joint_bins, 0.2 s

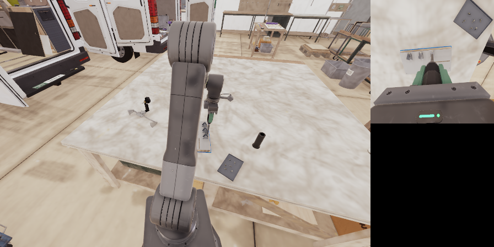R joints 20 37 83 0 61 -100, 513 -238 197, 0 0 -100, -98 17 0, 32. Torso joints 449. Base. Camera -86 -12 736, 73 -10 -68, -13 -99 0

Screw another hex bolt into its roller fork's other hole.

129 131 129 128 124 127 53 128 128 128 128
